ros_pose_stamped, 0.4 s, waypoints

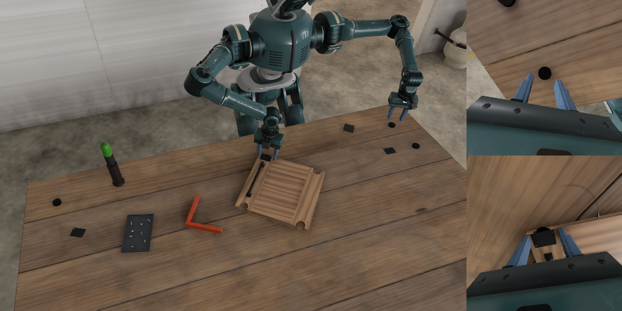R 396 -184 787, 0 -1 -100, 63 77 -1, 56. L 371 451 811, 0 1 -100, -50 -87 0, 42. Base. Camera 1299 -617 1847, -65 21 -73, 30 95 0
right_pose: {position: {x: 0.3964, y: -0.1835, z: 0.7868}, orientation: {x: -0.336, y: -0.942, z: 0.003, w: 0.000}}
right_gripper: {position: 0.0560}
left_pose: {position: {x: 0.3708, y: 0.4512, z: 0.8109}, orientation: {x: -0.966, y: 0.259, z: 0.002, w: 0.003}}
left_gripper: {position: 0.0422}
base: {forward: 0.0000, left: 0.0000, turn_left: 0.000}

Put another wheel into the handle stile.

right_pose: {position: {x: 0.3969, y: -0.1861, z: 0.8279}, orientation: {x: -0.335, y: -0.942, z: 0.004, w: 0.002}}
right_gripper: {position: 0.0564}
left_pose: {position: {x: 0.3709, y: 0.4512, z: 0.8077}, orientation: {x: -0.966, y: 0.259, z: 0.002, w: 0.003}}
base: {forward: -0.0002, left: -0.0001, turn_left: 0.000}
